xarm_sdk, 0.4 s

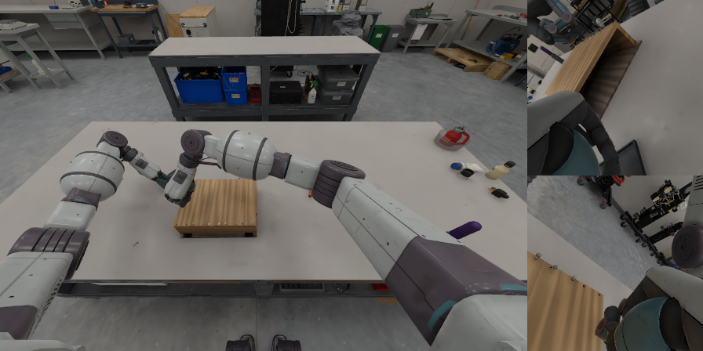R 544 322 131, 14 37 -92, -92 39 2, 0, tips 47 80 126, 30 52 79, 8 50 81. L 706 483 33, 23 -17 -96, 48 88 -4, 0, tips 24 -50 132, 28 -66 135, 9 -54 85. Base. Head 0 50. Camera 175 0 712, 64 0 -77, 0 -100 0
right.set_servo_cartesian([543.9, 321.6, 131.0, 179.0, 23.6, -113.5])
right.set_gripper_position(0)
right.move_thumb(46.8, 79.5, 126.4)
right.move_index(30.3, 52.0, 79.3)
right.move_middle(7.9, 50.4, 80.6)
left.set_servo_cartesian([705.6, 482.5, 32.7, -177.6, 16.3, 151.9])
left.set_gripper_position(0)
left.move_thumb(24.4, -49.9, 132.5)
left.move_index(27.7, -66.5, 134.7)
left.move_middle(8.6, -54.3, 85.0)
base.move(0.0, 0.0, 0.0)
head.move(0.0, 50.1)

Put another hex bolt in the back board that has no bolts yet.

right.set_servo_cartesian([543.1, 329.0, 130.9, 179.0, 23.6, -113.4])
right.move_thumb(46.6, 80.3, 126.5)
right.move_index(30.3, 52.1, 80.0)
right.move_middle(7.9, 50.4, 80.5)
left.set_servo_cartesian([640.9, 506.7, 43.9, -177.6, 23.5, 151.4])
left.move_thumb(24.5, -50.8, 132.1)
left.move_index(27.7, -65.5, 133.8)
left.move_middle(8.6, -54.4, 85.2)
base.move(0.1, 0.0, 0.0)
